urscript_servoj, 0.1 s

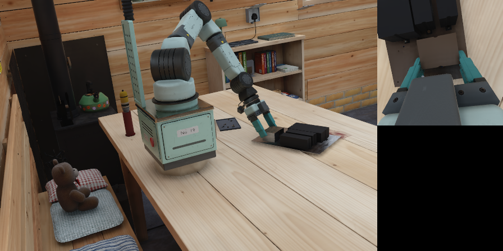R joints -55 65 -35 123 18 3 82, 388 11 38, 23 -47 -86, -90 -44 0, 72. Camera -417 -1296 622, 32 89 -33, 92 -37 -11
servoj([-0.9521, 1.1372, -0.6163, 2.1431, 0.3081, 0.0568, 1.4302])
rq_move(59)

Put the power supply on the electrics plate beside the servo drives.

servoj([-0.9659, 1.1359, -0.6266, 2.1457, 0.3094, 0.0645, 1.4331])
rq_move(86)
